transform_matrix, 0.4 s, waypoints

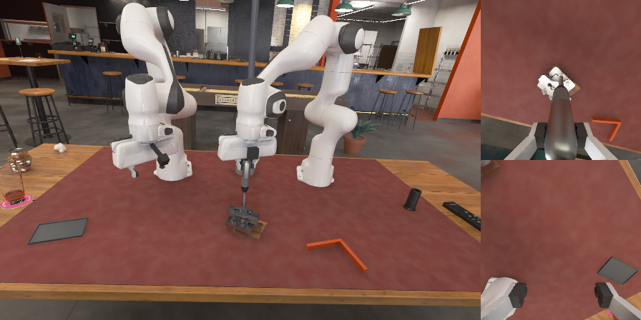R 440 -344 221, 0 0 -100, 71 -71 0, 80. L 392 -27 225, 0 0 -100, -34 94 0, 32. Camera 1167 -93 597, -91 5 -41, 3 100 6
right matrix: 0.707 0.707 -0.004 0.440 0.707 -0.707 0.001 -0.344 -0.002 -0.003 -1.000 0.221; gripper: 0.080
left matrix: -0.940 -0.342 0.003 0.392 -0.342 0.940 0.005 -0.027 -0.004 0.003 -1.000 0.225; gripper: 0.032

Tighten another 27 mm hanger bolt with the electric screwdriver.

right matrix: 0.706 0.708 -0.004 0.439 0.708 -0.706 -0.003 -0.343 -0.005 -0.001 -1.000 0.220
left matrix: -0.939 -0.343 0.004 0.390 -0.343 0.939 0.009 -0.025 -0.007 0.007 -1.000 0.221; gripper: 0.000
